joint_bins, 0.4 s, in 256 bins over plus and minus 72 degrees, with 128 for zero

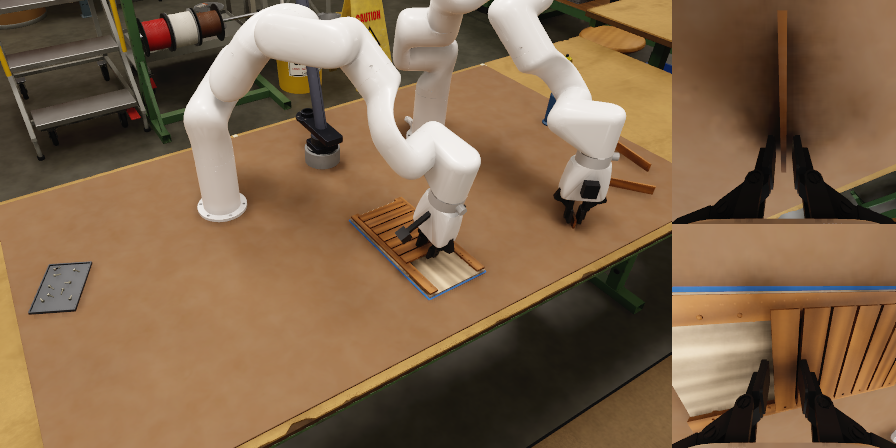R joints 55 37 -22 99 24 60 110, 481 5 41, -22 0 -98, -97 -2 22, 31. L joints 33 32 -41 118 33 42 113, 568 386 33, 0 0 -100, 62 78 0, 18. Camera 1213 -668 900, -67 39 -64, 51 86 -1

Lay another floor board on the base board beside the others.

128 128 128 128 128 128 128 90 128 128 128 128 128 128 128 0
